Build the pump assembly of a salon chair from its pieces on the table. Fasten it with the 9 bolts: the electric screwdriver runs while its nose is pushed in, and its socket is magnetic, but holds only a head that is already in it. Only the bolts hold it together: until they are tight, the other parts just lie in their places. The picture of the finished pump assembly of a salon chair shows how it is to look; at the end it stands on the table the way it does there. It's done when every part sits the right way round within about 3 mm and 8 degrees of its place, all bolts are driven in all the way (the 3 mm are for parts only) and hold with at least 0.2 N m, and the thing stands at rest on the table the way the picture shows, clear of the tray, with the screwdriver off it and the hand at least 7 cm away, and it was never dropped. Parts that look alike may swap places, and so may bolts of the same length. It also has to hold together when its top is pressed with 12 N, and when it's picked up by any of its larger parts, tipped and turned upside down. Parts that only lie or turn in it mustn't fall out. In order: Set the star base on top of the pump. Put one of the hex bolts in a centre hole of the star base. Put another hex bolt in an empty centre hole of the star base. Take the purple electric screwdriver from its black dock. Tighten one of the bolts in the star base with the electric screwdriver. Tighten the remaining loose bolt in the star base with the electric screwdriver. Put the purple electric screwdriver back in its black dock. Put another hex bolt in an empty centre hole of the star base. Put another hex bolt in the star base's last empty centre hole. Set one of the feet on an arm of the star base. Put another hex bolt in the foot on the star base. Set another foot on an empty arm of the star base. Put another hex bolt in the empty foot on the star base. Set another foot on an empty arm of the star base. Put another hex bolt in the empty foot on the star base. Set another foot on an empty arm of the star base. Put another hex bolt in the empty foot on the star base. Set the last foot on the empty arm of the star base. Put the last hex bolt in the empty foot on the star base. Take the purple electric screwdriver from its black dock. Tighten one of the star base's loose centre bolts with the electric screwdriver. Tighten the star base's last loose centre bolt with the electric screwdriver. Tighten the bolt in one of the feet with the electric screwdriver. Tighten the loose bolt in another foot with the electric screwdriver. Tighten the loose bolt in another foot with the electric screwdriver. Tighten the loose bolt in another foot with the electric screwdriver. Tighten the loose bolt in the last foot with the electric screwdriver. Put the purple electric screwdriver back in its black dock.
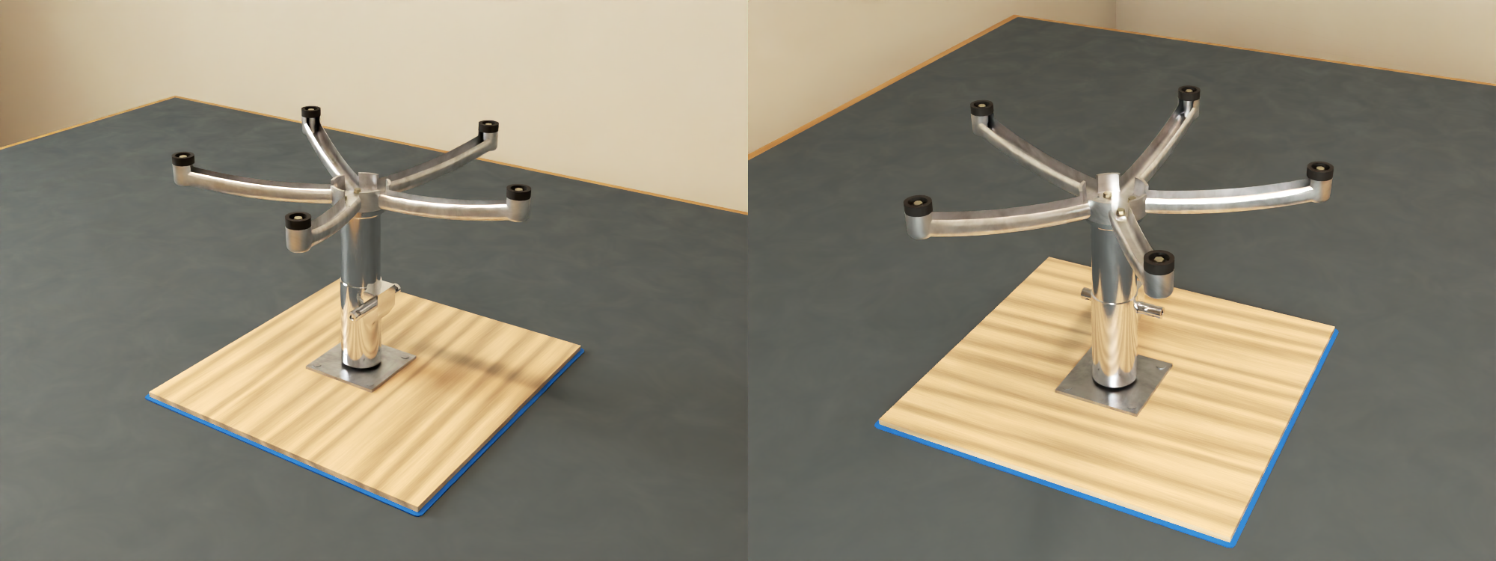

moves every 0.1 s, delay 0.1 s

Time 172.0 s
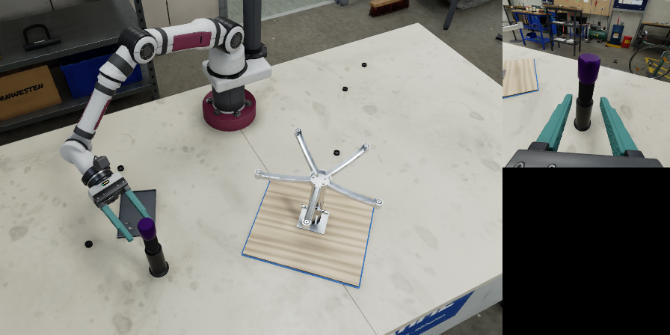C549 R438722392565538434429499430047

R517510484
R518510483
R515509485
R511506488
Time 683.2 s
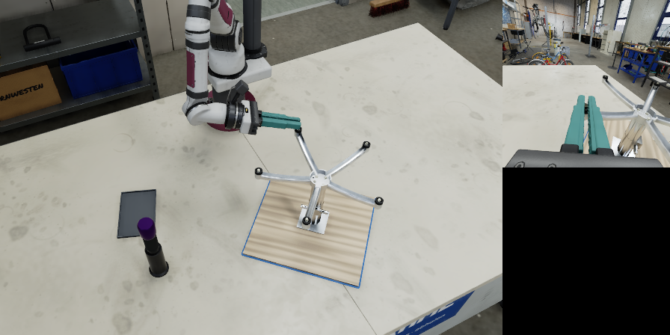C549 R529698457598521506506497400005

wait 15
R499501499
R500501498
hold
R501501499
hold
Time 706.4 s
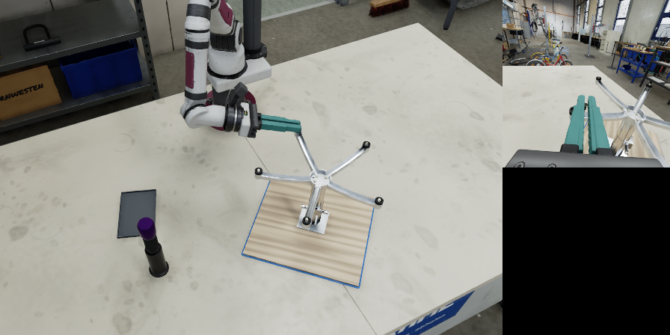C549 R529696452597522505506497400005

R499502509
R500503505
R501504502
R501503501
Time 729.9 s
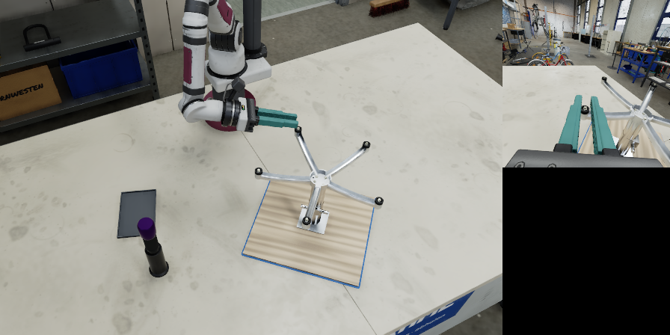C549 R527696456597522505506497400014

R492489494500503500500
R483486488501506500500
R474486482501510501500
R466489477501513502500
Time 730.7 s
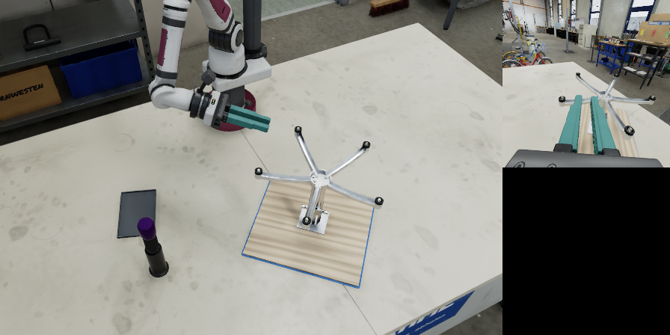C549 R508688443595525482481499402014

R457502469501517502500
R457502469502517502500
R456503468502517502500
R454504467501517503500
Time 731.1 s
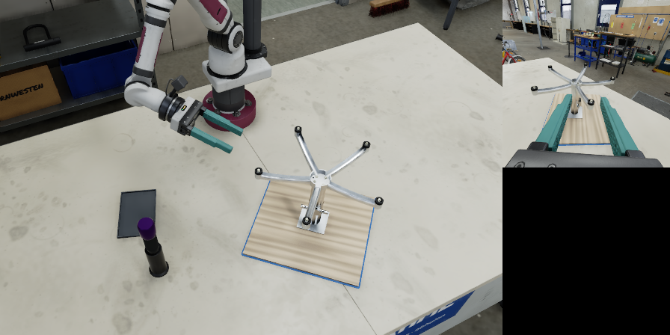C549 R489688430588528461459500409048

R453505468501518503500
R453505469502518503500
R453506470502518503500
R453506470501518503500
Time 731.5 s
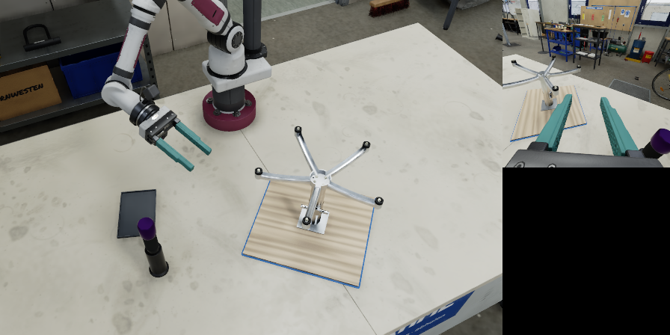C549 R470690416575532442439501421048

R453507469501517502500
R454511470502517502500
R457517473501516503500
R464525479501514503500
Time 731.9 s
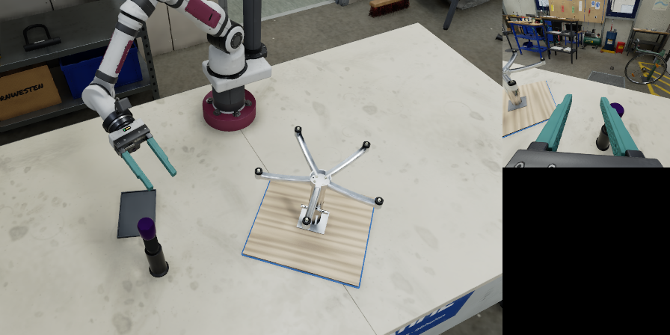C549 R450693404559535428422501437048

R473533484501511502500
R484539489501507501500
R493542493500504501500
R499540496
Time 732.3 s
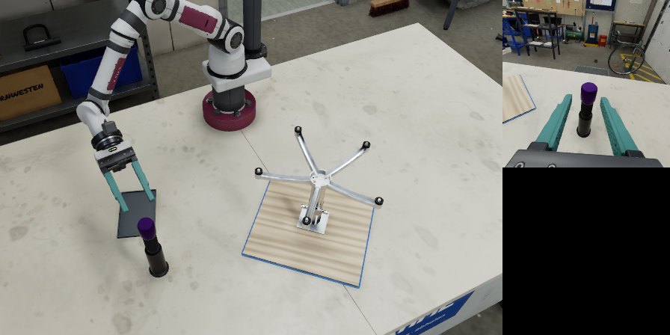C549 R439706397548537421414500448048

R502533496
R502523495
R502513496
R502506497
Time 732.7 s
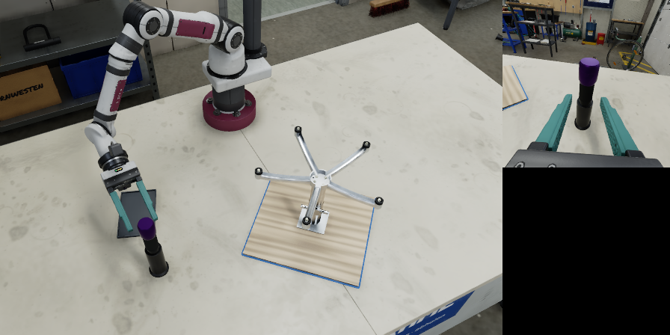C549 R439720395546537420414499450048

hold
hold
R501500500
hold
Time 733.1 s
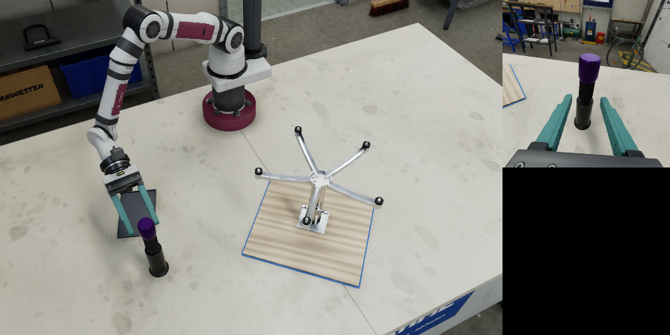C549 R439721394546538420413499450048

hold
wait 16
R501501498
R503503495
R506505490
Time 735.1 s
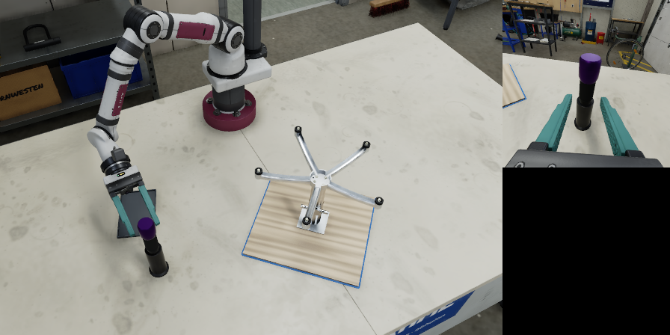C549 R440722394546538420413499450048

R509506485
R511507481
R511508479
R510508482
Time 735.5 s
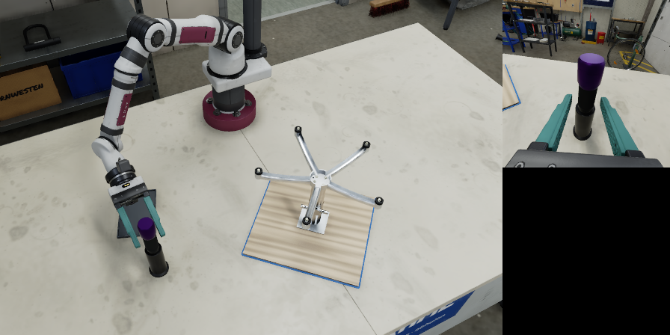C549 R444724387546538420414499450048

R508506486
R505504491
R503502494
R501501497
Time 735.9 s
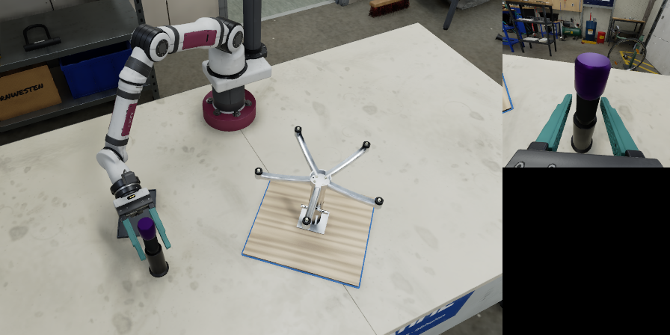C549 R447727381546538420414499450048

hold
R500501500
R500501500499500500460
R500500500499500500460
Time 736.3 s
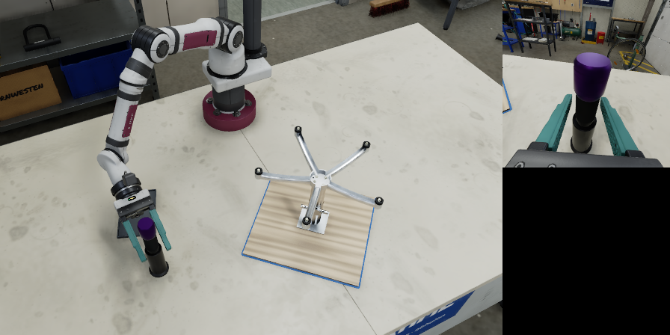C549 R447727381546538420413499450048

R500500500500500500460
R500500500500500500466
R500500500
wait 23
R500498500
R500495500
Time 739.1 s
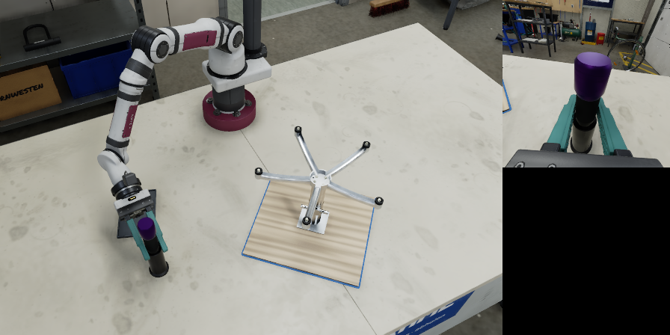C549 R447727381546537419413499450031

R500488500
R500482500
R500476500
R500472500
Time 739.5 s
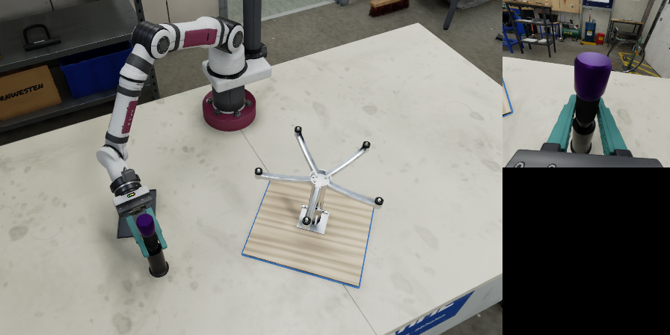C549 R447723381546537419413499450031

R500470500
R500470500
R504471500500499500500
R511473500500498500500
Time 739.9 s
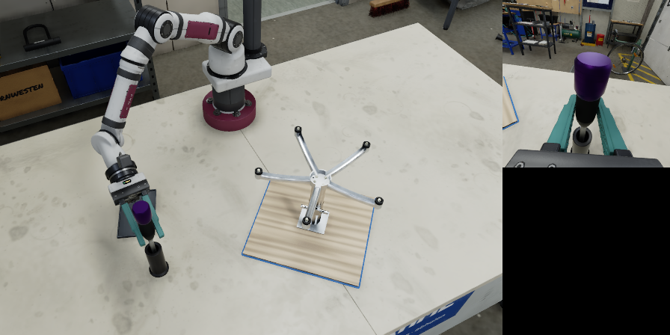C549 R447711381546537419413499450031

R521477500500496499500
R531481501500494499500
R540483502500492500500
R546484503500491500500
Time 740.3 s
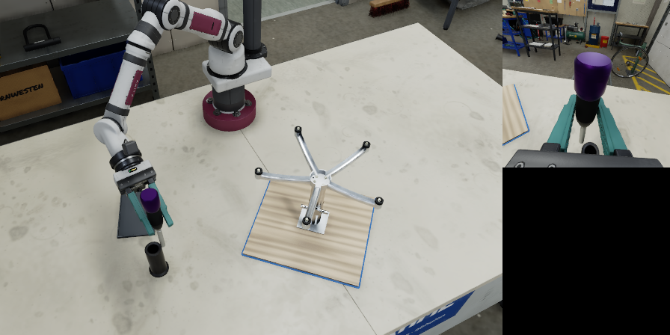C549 R456701381550537422416499446031

R549485505500490500500
R550487508500490500500
R550488511500490499500
R550488512499490499500
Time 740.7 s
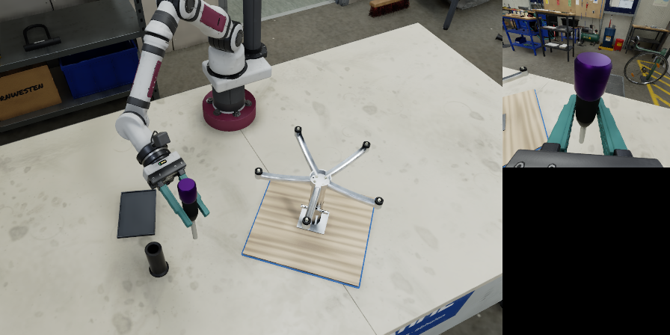C549 R476695383559538429424498435031

R550487513499489499500
R550487515500489500500
R548487517500489500500
R547487519500489499500
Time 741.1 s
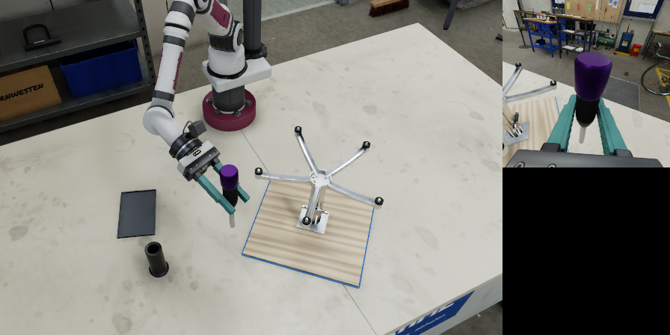C549 R497690388569537438434498425031

R546488521500489499500
R545488522500489500500
R544487524500489500500
R544487527500489499500
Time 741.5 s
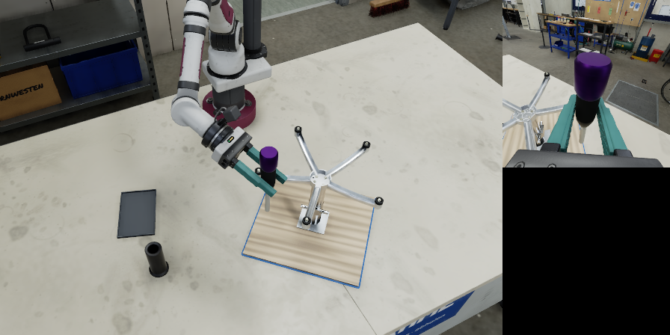C549 R517684397577537449445498416031

R542488529500489499500
R541488530500488500500
R537491529500489500500
R530496525500491499500
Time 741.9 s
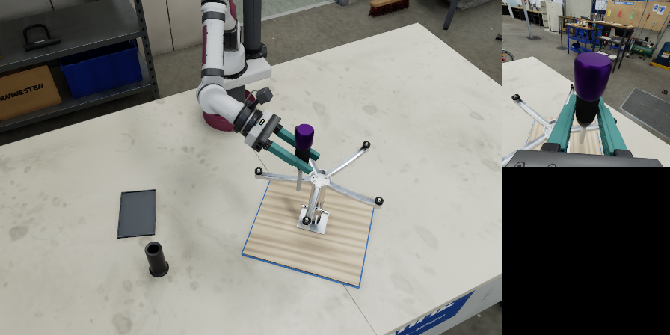C549 R535679409584537461459498409031

R522502519500493499500
R514507512501495500500
R507508506
R502507502500499500500
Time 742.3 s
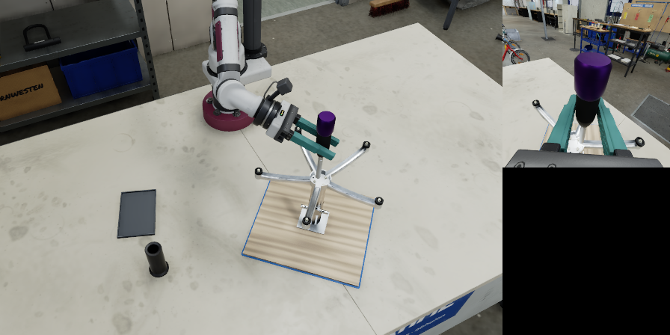C549 R545680417588537470468498405031

R500504501
hold
hold
R499500500
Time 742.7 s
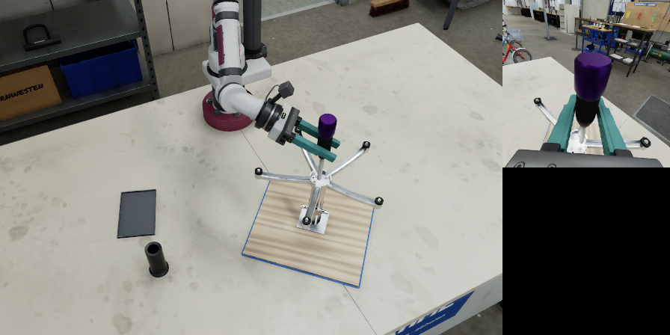C549 R545682418588537471469498405031

hold
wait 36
R499501500
R498502501
R497503501
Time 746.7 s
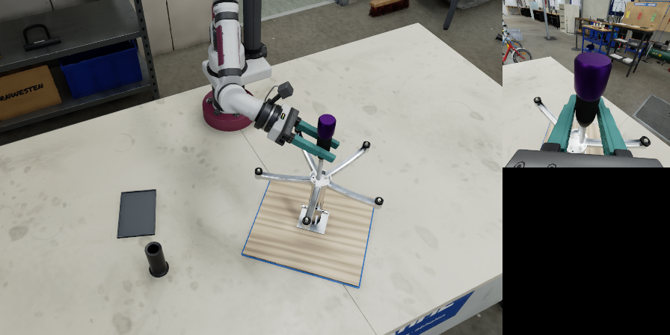C549 R545682418588537471469498405031

R497503502
R497504502
R497504501
R498503501
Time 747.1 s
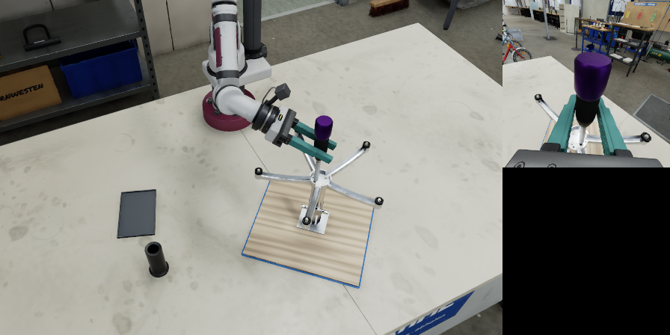C549 R544684418588537471469499405031

R499503501
R500503500
R500503500
R500502500
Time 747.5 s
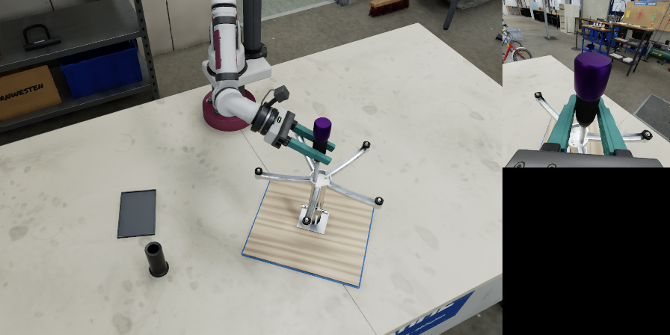C549 R543685418588537471469499405031

R500503500
hold
R499503500
R499503500
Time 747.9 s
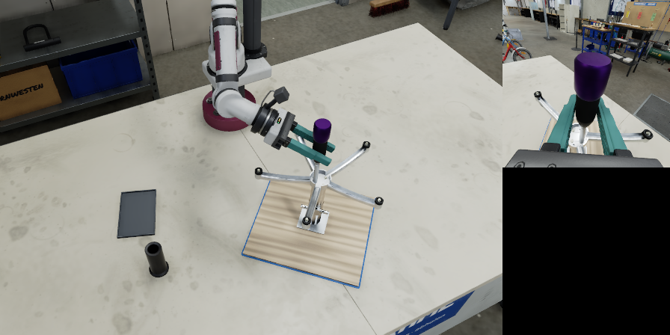C549 R543686418588536471469498405031

R500504500
hold
R500503501
R499503500
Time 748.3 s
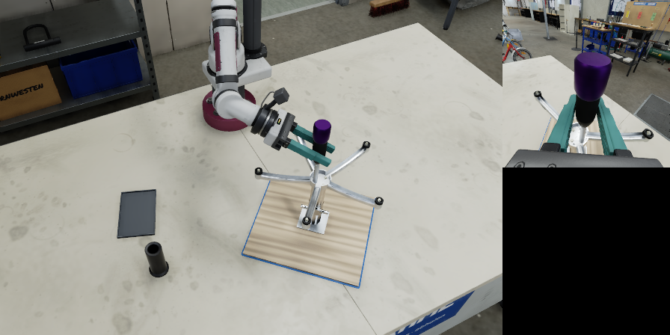C549 R543686418588536471469499405031

hold
hold
R500503500
hold
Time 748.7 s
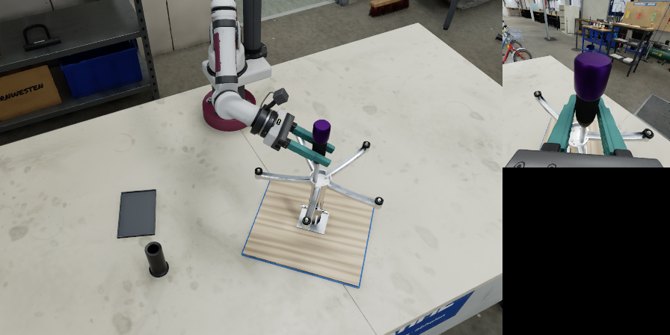C549 R543686418589536471469499405031

R500503500
hold
R500503500
hold
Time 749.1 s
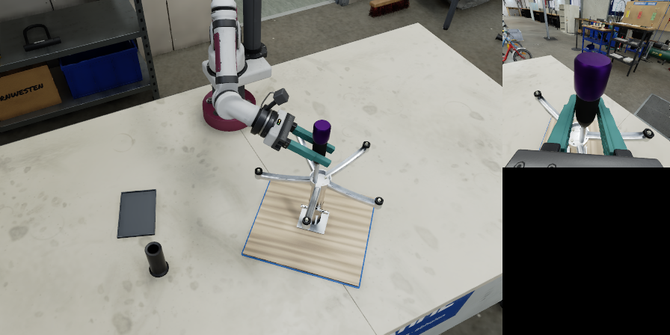C549 R543687418589536471469499405031

R500503500
hold
R500504500
hold
